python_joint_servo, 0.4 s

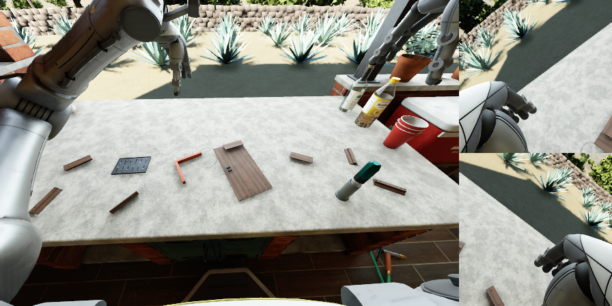R joints 16 125 14 106 -63 72 -154, 452 -353 463, 0 -1 -100, 100 0 0, 104, tips 9 -10 133, 25 112 135, 7 113 135, -11 113 131. L joints 82 46 -38 121 68 -115 77, 596 113 384, 0 0 -100, -100 0 0, 104, tips 9 10 133, 25 -112 135, 7 -113 135, -11 -113 131. Torso joints 619. Base. Camera 134 -1 559, 69 -3 -72, -4 -100 0
right.servo_j([0.272, 2.179, 0.238, 1.844, -1.104, 1.259, -2.681])
right.gripper.move(0.104)
right.move_thumb(0.009, -0.010, 0.133)
right.move_index(0.025, 0.112, 0.135)
right.move_middle(0.007, 0.113, 0.135)
right.move_ring(-0.011, 0.113, 0.131)
left.servo_j([1.424, 0.803, -0.656, 2.112, 1.193, -2.012, 1.349])
left.gripper.move(0.104)
left.move_thumb(0.009, 0.010, 0.133)
left.move_index(0.025, -0.112, 0.135)
left.move_middle(0.007, -0.113, 0.135)
left.move_ring(-0.011, -0.113, 0.131)
torso.move(0.619)
base.move(0.000, 0.000, 0.000)

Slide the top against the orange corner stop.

right.servo_j([0.276, 2.173, 0.236, 1.842, -1.106, 1.262, -2.683])
left.servo_j([1.427, 0.800, -0.658, 2.111, 1.192, -2.013, 1.351])
base.move(0.000, 0.000, -0.001)
